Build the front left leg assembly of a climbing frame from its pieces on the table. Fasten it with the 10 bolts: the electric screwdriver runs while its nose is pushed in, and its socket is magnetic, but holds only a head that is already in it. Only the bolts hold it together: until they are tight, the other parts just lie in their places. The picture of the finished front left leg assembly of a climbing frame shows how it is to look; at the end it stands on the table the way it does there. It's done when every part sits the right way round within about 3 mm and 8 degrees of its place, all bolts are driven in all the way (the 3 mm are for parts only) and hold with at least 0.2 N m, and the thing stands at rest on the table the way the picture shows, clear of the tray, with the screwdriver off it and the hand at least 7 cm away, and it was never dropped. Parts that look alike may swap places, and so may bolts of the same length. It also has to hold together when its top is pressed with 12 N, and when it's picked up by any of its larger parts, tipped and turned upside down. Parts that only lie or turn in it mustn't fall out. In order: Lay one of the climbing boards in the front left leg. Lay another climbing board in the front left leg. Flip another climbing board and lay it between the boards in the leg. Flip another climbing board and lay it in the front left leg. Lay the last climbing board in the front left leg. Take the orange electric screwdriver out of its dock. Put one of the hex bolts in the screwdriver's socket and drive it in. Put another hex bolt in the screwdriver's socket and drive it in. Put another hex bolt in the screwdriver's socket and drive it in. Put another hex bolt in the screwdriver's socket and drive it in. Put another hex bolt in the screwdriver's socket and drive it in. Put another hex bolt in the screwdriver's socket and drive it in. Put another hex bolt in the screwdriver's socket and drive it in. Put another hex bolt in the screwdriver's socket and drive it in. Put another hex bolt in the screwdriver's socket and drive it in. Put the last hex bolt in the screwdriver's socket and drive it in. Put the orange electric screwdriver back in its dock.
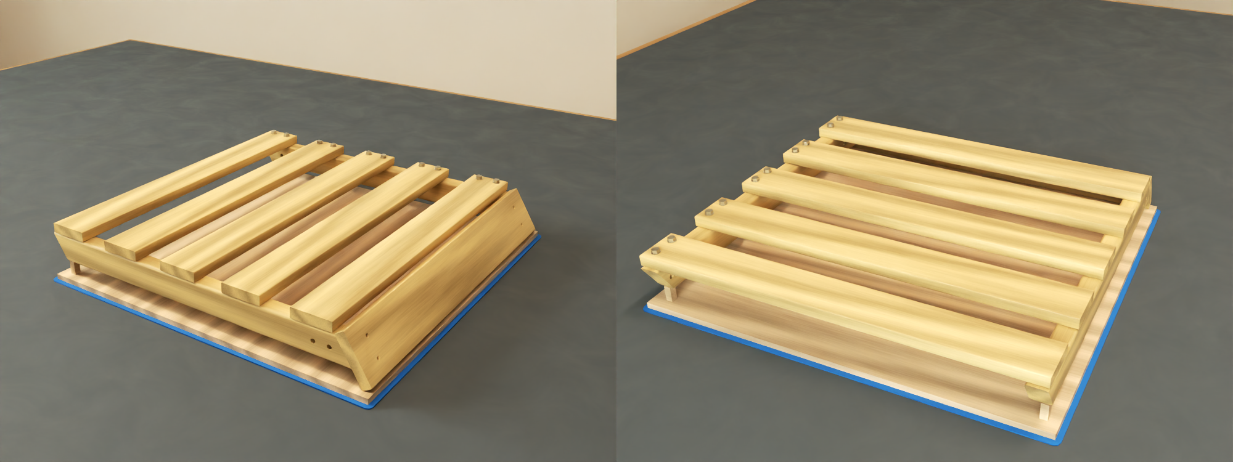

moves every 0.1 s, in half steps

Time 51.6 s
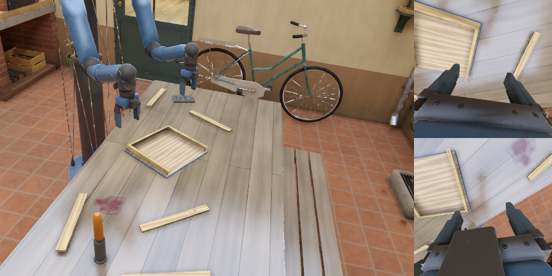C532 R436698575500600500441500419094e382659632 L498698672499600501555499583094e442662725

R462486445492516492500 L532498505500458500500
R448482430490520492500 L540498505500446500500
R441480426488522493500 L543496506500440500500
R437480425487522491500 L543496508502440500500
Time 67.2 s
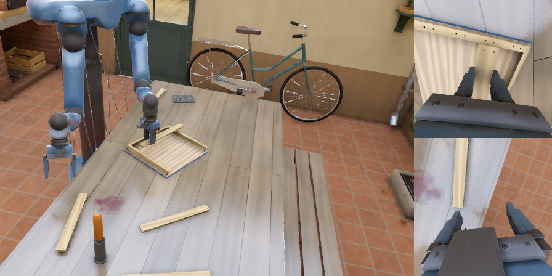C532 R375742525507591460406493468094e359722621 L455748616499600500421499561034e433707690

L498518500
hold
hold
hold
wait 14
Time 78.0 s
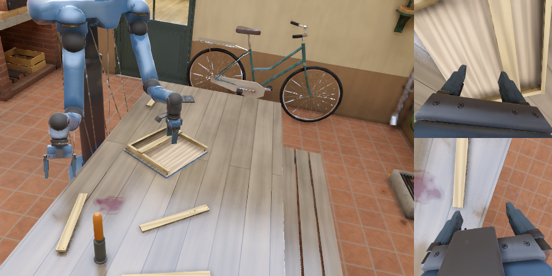C532 R375742525507591460406493468094e359722621 L485746627498600501464499593068e446705694

L589500553500546500500
L587502555500546500500
L584502560500546500500
L581502563500546500500
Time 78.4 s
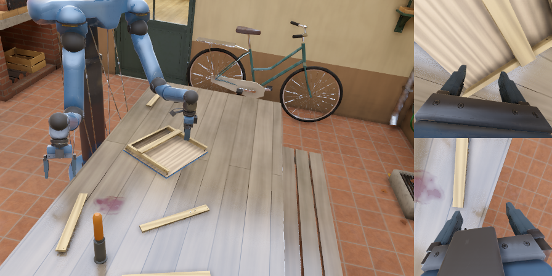C532 R375742525507591460406493468094e359722621 L504747639498600501499499600068e455705699

L577502564500546500500
L575502566500546500500
L574502571500546500500
L571500574500546500500
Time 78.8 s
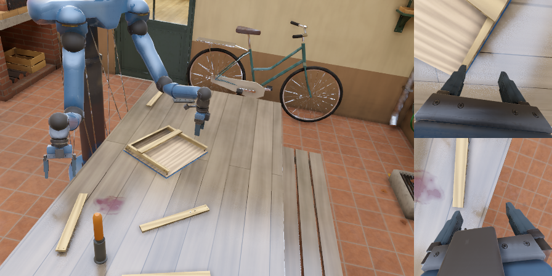C532 R375742525507591460406493468094e359722621 L521747654498600501533500594068e462705706

L566500577500546500500
L562500580500546500500
L561500584498546500500
L559502585498546500500
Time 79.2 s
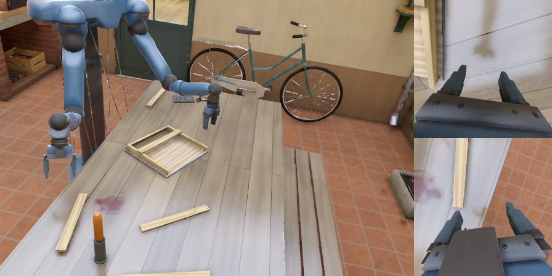C532 R375742525507591460406493468094e359722621 L534747672497600501564501577068e469705714

L556502587500546500500
L550502591500546498500
L548502591500546498500
L545502592500546500500
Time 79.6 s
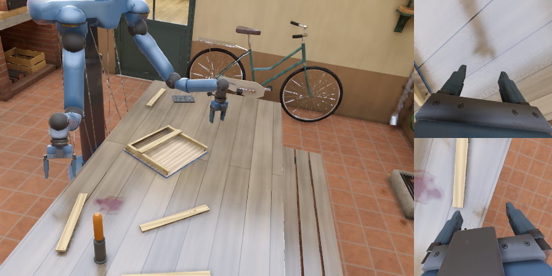C532 R375742525507591460406493468094e359722621 L545748692498600501586501550068e474705723

L541500593500546500500
L537500596498546500500
L533500595498546500500
L527500598500546500500
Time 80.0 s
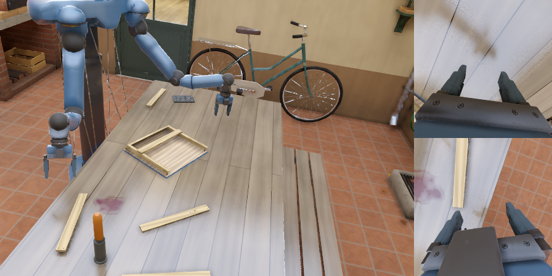C532 R375742525507591460406493468094e359722621 L553748713498600500598502517068e478704733

L524500599500546500500
L520500602500546500500
L516500601498546499500
L512500602498546499500
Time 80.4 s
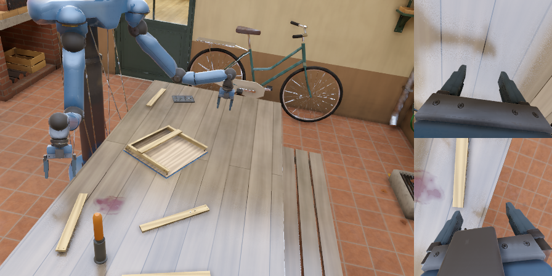C532 R375742525507591460406493468094e359722621 L557748735498600499598501482068e480704743

L508502603500546500500
L504502604500546500500
L500502603498546499500
L495502602498546499500
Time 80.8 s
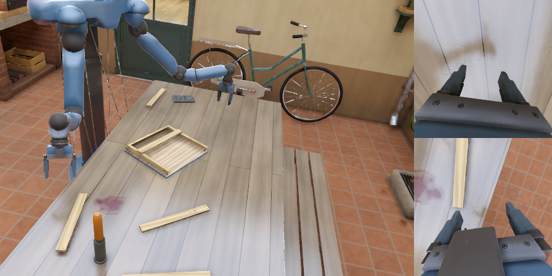C532 R375742525507591460406493468094e359722621 L557749758499600499586501450068e480704753

L493502600500546500500
L490502597500544500500
L488502589500540498500
L489500575498534499500
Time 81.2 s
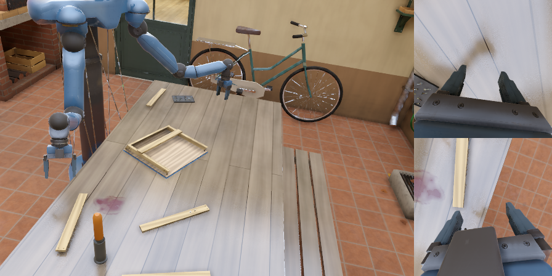C532 R375742526507591460406493468094e359722621 L554750779499600498566500425068e479704763

L490500552500524500500
L493500532500514500500
L497500513500506500500
hold
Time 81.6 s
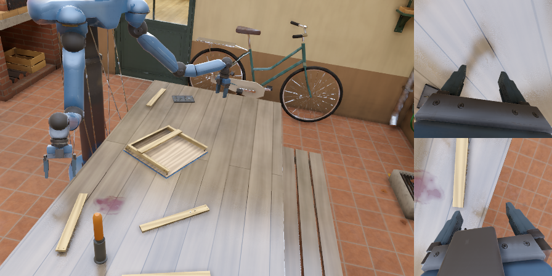C532 R375742526507591460406493468094e359722621 L553750784498600498559499419068e479704767

hold
hold
hold
B500495505
B501487515
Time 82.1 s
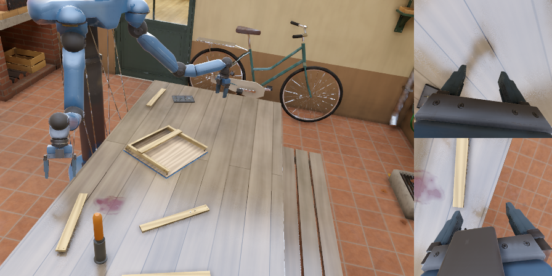C532 R375742525507591460406493468094e359722621 L553750784498600498559499419068e478704767

B503476528
L497494497 B504466539
B505457548
B506450557
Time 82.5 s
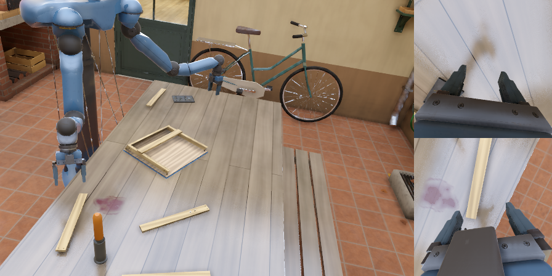C532 R391742515512591461410493457094e363722608 L537750793498600498568499427068e466704767

B508444564
B509440570
B510437573
B510435576
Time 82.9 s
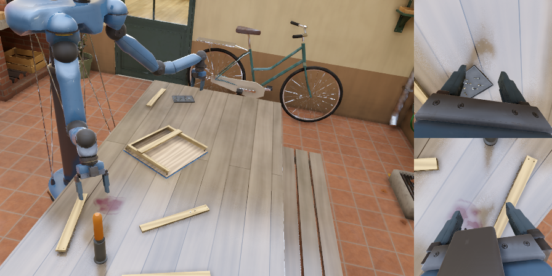C532 R421742500520591465421493439094e375722586 L507750803499600497582499443068e442704762

B510435575
B509438573
B508442568
B507447562
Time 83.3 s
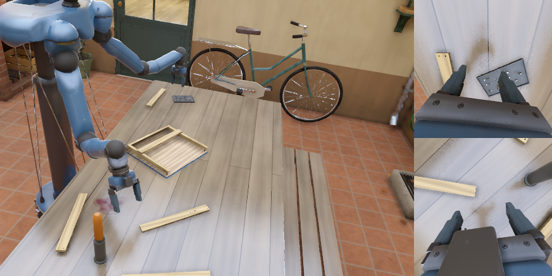C532 R457742492527592470436493423094e393722566 L473749806500600498593499462068e419704753

B506454553
B505461545
B504470535
B502480523
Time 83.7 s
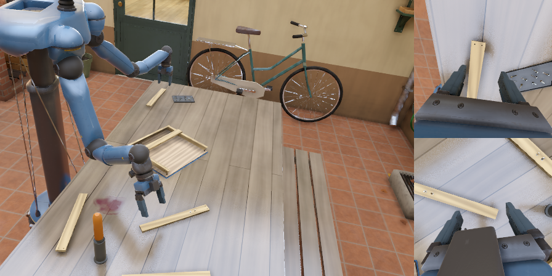C532 R478742491530592474447493416094e406722555 L453749804500600498597499474068e406704744

B501491511
hold
hold
hold
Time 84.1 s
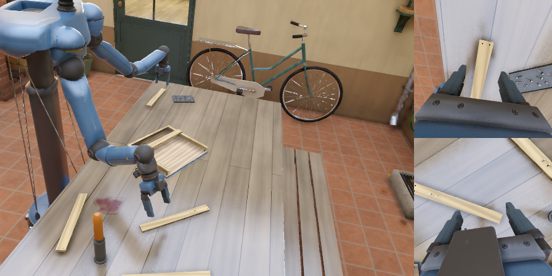C532 R483742492531591474450493414094e408722554 L449750804500600497597499477068e404704743

hold
hold
hold
hold
